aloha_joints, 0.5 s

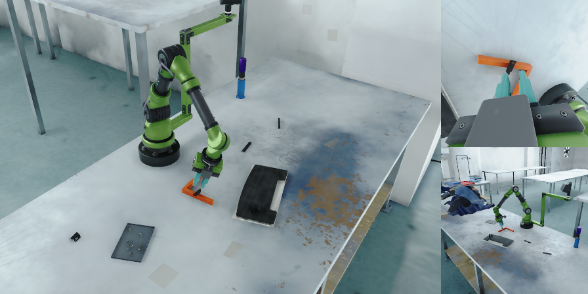R joints 24 25 9 111 -32 75 27, 299 -115 76, -34 -2 -94, -78 -55 30, 20. Camera 996 -1009 1005, -47 68 -56, 81 58 3
[0.414, 0.438, 0.153, 1.944, -0.561, 1.305, 0.469, 0.21]

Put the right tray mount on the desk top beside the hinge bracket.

[0.442, 0.265, 0.082, 2.209, -0.248, 0.794, 1.007, 0.21]
